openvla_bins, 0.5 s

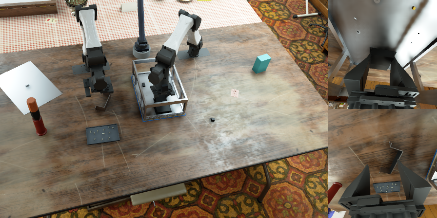R -324 -100 1621, -9 62 78, 96 -16 25, 75. L -19 -62 1684, -2 83 55, 97 -13 22, 51. Camera 2071, 9 -62 -78

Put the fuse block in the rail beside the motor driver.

128 128 128 128 128 128 255 128 129 130 128 128 128 162
